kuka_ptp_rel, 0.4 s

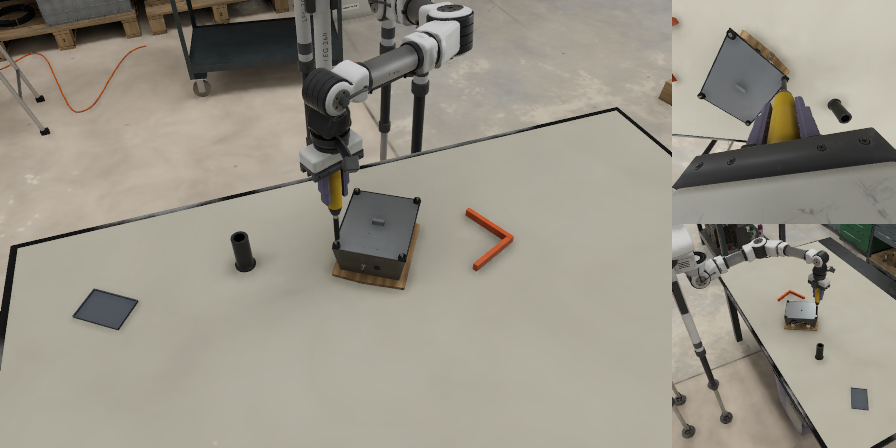R joints -3 102 90 67 80 95 95, 780 -326 245, 1 1 -100, 34 -94 -1, 30. Torso joints 639. Base. Camera 1526 -526 954, -67 18 -72, 30 95 -4

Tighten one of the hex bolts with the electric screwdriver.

PTP_REL {A1 -0.02, A2 -0.25, A3 0.13, A4 0.52, A5 0.14, A6 -0.30, A7 -0.46}
GRIP(20.2)
